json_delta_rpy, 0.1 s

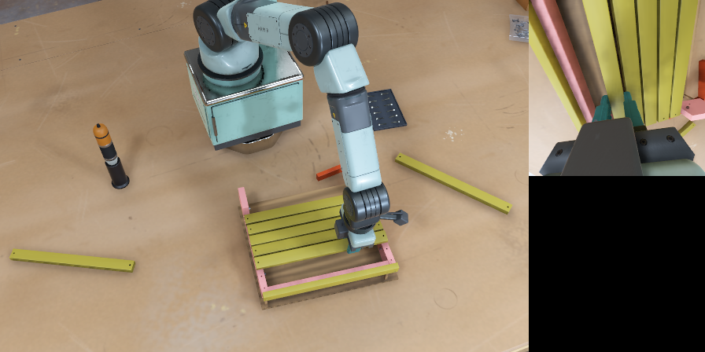R 487 89 72, -19 2 -98, -97 12 19, 26. Camera 1105 -281 1219, -60 17 -78, 33 94 -5

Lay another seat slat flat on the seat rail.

{"arm": {"rotation": {"roll": 0.1, "pitch": 0.0, "yaw": 0.0}, "grip": 0.42}}
